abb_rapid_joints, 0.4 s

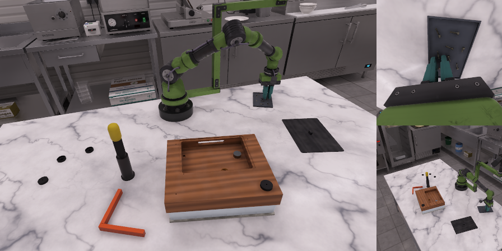R joints -55 54 49 89 -64 69 -71, 20 482 21, -2 0 -100, -19 -98 0, 13. Camera 941 -127 592, -80 16 -58, 23 97 -5
MoveAbsJ [-55.3,54.2,49.0,88.6,-63.8,68.6,-70.9], vmax, fine, tool0;
g_MoveTo 12.9;

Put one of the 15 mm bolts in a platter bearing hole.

MoveAbsJ [-55.0,55.2,49.7,88.8,-65.2,68.4,-70.0], vmax, fine, tool0;
